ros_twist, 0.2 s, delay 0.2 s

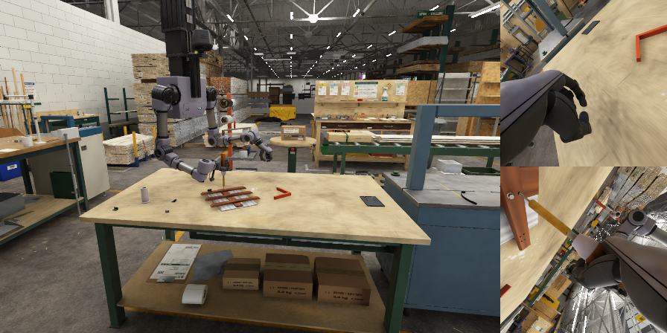R 381 -9 933, 73 68 -8, -69 72 -12, 0, tips 35 63 103, 21 37 68, 5 36 68, -11 32 64, -25 30 61. L 450 341 895, 0 0 -100, -99 -17 0, 1, tips 15 -35 109, 22 -58 110, 5 -44 74, -11 -40 66, -27 -37 59. Base. Camera 1264 -1452 1384, -45 85 -26, 88 47 0

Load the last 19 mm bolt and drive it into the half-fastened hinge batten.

right_twist: {linear: {x: 0.000, y: -0.001, z: -0.016}, angular: {x: 0.00, y: 0.00, z: 0.00}}
right_gripper: {position: 0.000}
right_thumb: {thumb_x: 0.000, thumb_y: 0.000, thumb_z: 0.000}
right_index: {index_x: 0.000, index_y: 0.000, index_z: 0.000}
right_middle: {middle_x: 0.000, middle_y: 0.000, middle_z: 0.000}
right_ring: {ring_x: 0.000, ring_y: 0.000, ring_z: 0.000}
right_little: {little_x: 0.000, little_y: 0.000, little_z: 0.000}
left_twist: {linear: {x: 0.000, y: 0.000, z: 0.000}, angular: {x: 0.00, y: 0.00, z: 0.00}}
left_gripper: {position: 0.001}
left_thumb: {thumb_x: 0.000, thumb_y: 0.000, thumb_z: 0.000}
left_index: {index_x: 0.000, index_y: 0.000, index_z: 0.000}
left_middle: {middle_x: 0.000, middle_y: 0.000, middle_z: 0.000}
left_ring: {ring_x: 0.000, ring_y: 0.000, ring_z: 0.000}
left_little: {little_x: 0.000, little_y: 0.000, little_z: 0.000}
cmd_vel: {linear: {x: 0.000, y: 0.000}, angular: {z: 0.00}}
